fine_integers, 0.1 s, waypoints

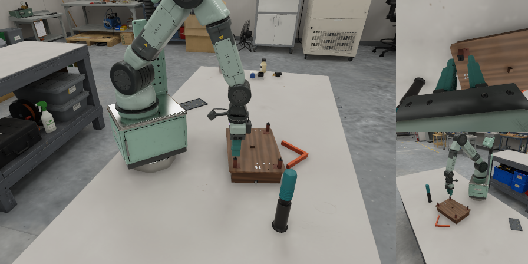R 281 228 139, 0 0 -100, -86 51 0, 25. Camera 920 -245 697, -76 39 -52, 46 89 -2
28090,22800,13929,-15544,27283,-52,2523

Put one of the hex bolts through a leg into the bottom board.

19298,25988,15366,-19380,24664,-58,2524
